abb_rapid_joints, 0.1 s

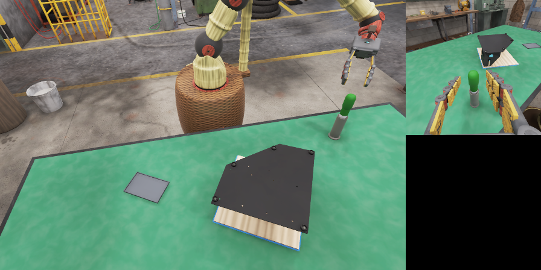R joints -76 30 23 76 -54 90 -46, 386 500 248, 69 -54 -47, -61 -79 1, 60. Torso joints 136. Base. Camera 1067 -198 776, -71 10 -70, 20 98 -6
MoveAbsJ [-75.7,29.6,22.7,75.7,-53.8,89.7,-46.4], vmax, fine, tool0;
g_MoveTo 60.1;
Set_torso [136.4];
Set_base [0.0,0.0,0.0];

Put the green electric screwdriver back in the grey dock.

MoveAbsJ [-76.1,29.5,21.9,75.1,-53.4,91.2,-47.5], vmax, fine, tool0;
Set_base [0.0,-0.2,0.0];
